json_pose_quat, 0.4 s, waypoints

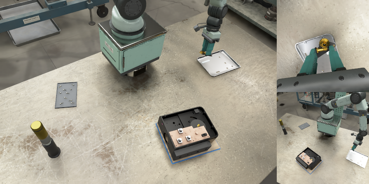R 196 374 77, 22 -12 -97, -91 32 -25, 32. Camera 662 -489 829, -46 40 -80, 57 82 8
{"arm": {"position": [0.196, 0.374, 0.077], "rotation": [0.059, -0.572, 0.810, -0.113], "gripper": 0.032}}

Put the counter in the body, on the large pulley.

{"arm": {"position": [0.290, 0.295, 0.098], "rotation": [-0.001, -0.734, 0.655, -0.182], "gripper": 0.022}}
